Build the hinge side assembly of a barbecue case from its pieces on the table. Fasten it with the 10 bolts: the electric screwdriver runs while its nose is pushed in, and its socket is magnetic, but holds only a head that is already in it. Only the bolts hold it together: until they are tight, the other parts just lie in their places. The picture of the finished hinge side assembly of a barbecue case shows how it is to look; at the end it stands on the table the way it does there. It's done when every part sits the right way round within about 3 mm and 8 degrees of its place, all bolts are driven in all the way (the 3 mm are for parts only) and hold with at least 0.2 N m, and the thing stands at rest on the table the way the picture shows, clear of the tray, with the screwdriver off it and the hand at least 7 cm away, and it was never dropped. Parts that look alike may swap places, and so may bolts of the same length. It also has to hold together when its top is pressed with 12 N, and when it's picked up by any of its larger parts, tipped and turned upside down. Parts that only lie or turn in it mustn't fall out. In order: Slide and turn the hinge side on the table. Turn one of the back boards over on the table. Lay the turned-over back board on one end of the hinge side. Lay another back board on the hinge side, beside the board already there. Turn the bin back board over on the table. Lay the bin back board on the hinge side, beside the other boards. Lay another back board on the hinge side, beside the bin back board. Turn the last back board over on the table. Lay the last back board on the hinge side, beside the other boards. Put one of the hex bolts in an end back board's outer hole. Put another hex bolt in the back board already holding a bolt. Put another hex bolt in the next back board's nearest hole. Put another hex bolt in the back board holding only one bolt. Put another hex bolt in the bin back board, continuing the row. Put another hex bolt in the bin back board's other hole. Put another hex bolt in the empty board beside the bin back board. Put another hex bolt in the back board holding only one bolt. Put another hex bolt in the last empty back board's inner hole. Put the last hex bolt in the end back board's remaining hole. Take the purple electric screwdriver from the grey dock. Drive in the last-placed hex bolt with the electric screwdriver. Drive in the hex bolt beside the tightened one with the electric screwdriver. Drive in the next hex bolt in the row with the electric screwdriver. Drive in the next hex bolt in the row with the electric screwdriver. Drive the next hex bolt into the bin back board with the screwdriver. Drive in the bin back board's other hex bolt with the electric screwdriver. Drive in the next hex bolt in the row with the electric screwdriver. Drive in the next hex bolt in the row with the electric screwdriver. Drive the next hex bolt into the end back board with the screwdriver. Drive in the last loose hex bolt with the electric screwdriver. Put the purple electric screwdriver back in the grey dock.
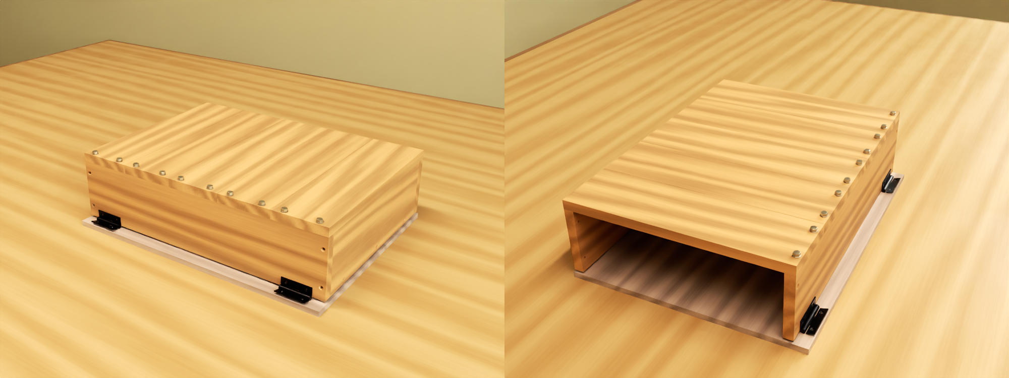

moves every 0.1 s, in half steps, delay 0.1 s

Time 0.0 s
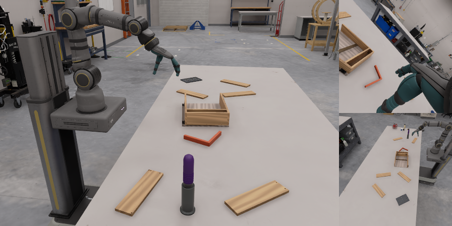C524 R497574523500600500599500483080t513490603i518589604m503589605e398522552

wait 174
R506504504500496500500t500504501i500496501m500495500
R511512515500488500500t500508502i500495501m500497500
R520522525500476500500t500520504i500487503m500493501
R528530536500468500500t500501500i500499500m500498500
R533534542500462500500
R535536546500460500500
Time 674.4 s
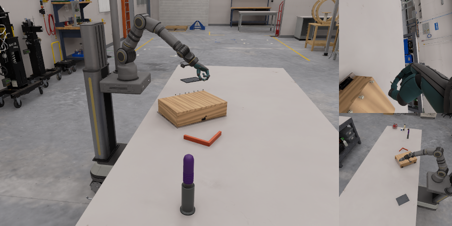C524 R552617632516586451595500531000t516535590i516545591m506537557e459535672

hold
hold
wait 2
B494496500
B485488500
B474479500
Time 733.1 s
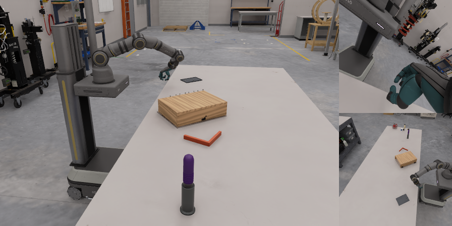C524 R491642723497600492411500546003t515528590i515551591m505537563e450566686

B540555499
B541556499
B540554500
B537551500
B533546500
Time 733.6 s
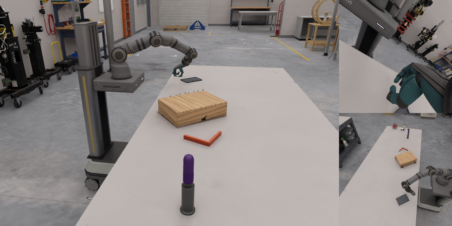C524 R516643748496600492411500546003t515528590i515551591m505537563e475566710

B528539500
B522531500
B516522500
B509512500
hold
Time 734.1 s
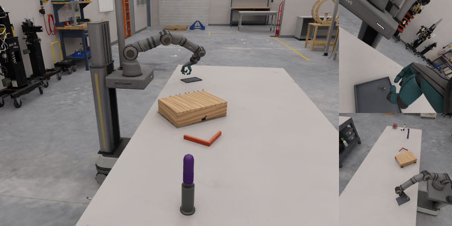C524 R531643762496600492411500546003t515528590i515551591m505537563e492566726

hold
hold
hold
hold
hold
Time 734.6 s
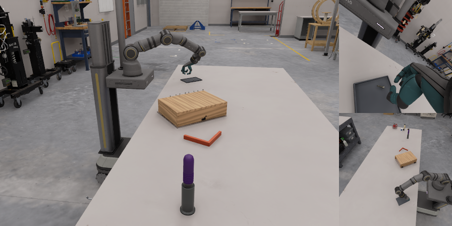C524 R531643762496600492411500546003t515528590i515551591m505537563e493566727

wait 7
R500504498
R500514498
R500524498
R500528498
R500522498
R500512498
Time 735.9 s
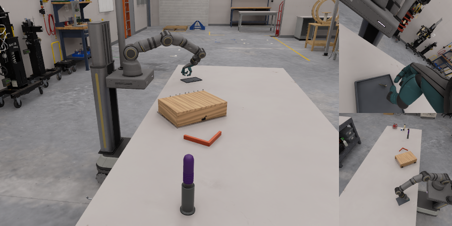C524 R531646762496600492411500546003t515528590i515551591m505537563e493568727

hold
R500500498
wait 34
R498504496
R493514488
R489524483500502500500
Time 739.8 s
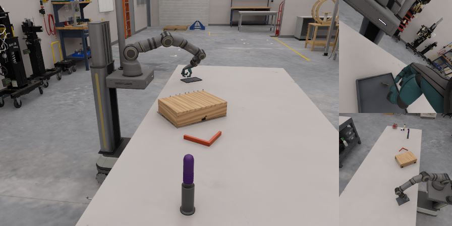C524 R531648762496600492411500546003t515528590i515551591m505537563e494569727

R491526485
R495520492
R498512496
hold
R500500498
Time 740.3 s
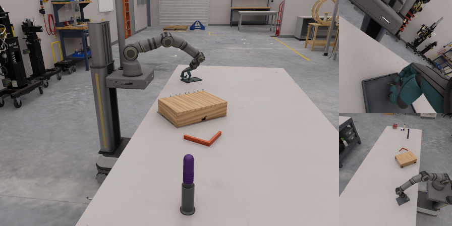C524 R529653760496600492412500547003t515528590i515551591m505537563e494569726

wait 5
R500500498
hold
R500502498
hold
hold
R498500500t500503499i500498499m500500499
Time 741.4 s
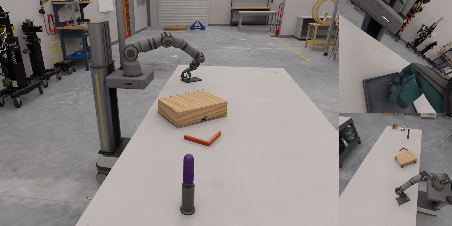C524 R530654760496600492412500547003t515528590i515551591m505537563e494570726

Rt500504499i500497499m500500497
R500500500
R500500498m500500497
Rt500502500i500498500m500500497
hold
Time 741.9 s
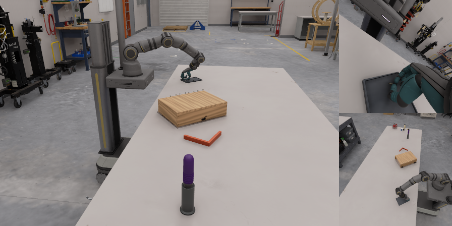C524 R529654760496600492412500547000t515531589i515548590m505537560e494570726

Rm501500497
Rt500502499i500498499
R500500498m500500498
Rm500501498
R500502500t500502500i500499500
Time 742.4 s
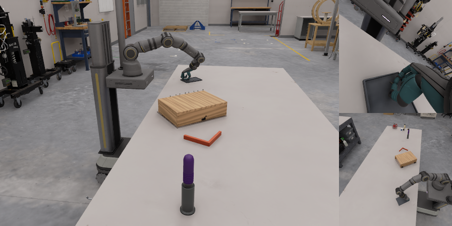C524 R529654760496600492412500547000t515534589i516546590m506537556e494570726

Rt500501500
hold
Rt500501500
Ri500498500
hold
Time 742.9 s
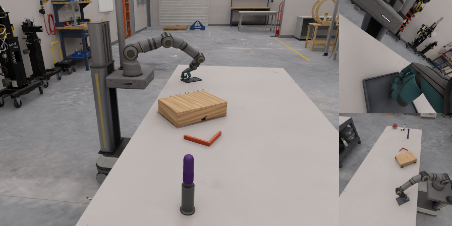C524 R529654760496600492412500547000t515534589i516546590m506538554e494570726

hold
Rt500502500
hold
hold
hold
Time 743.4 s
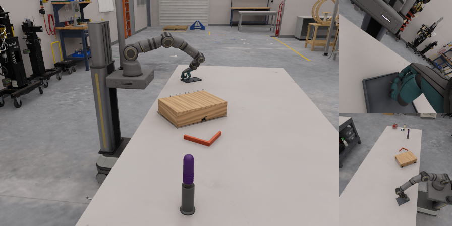C524 R529654760496600492412500547000t515534589i516545590m506538554e494570726

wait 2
Re506512476
hold
R500498498
R500494498
R500488498
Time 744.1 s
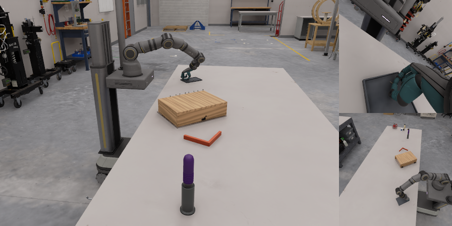C524 R529654760496600492412501547000t515534589i516546591m506538554e495571723

R500482498i500497499
R500476498t500502499
R500474498
R498480498t500503499
hold
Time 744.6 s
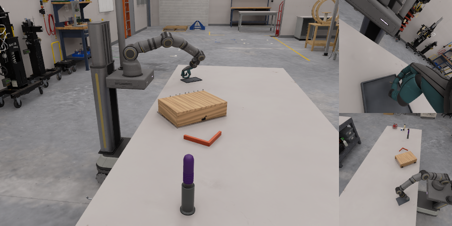C524 R530650760496600492412501547000t515534590i516545591m506538554e494569722

hold
hold
Ri501497498
hold
hold
hold
